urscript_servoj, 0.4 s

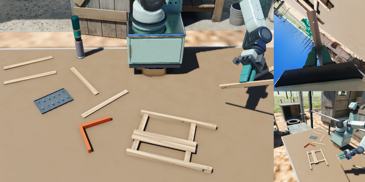R joints -108 76 -57 103 -24 37 70, 365 321 193, 85 -41 -33, 3 66 -75, 20. Camera 1209 -91 915, -74 0 -67, 1 100 0
servoj([-1.8819, 1.3304, -0.9904, 1.7957, -0.4147, 0.6389, 1.2285])
rq_move(200)

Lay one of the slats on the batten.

servoj([-1.8249, 1.2914, -0.9522, 1.7636, -0.3715, 0.7067, 1.2046])
rq_move(224)
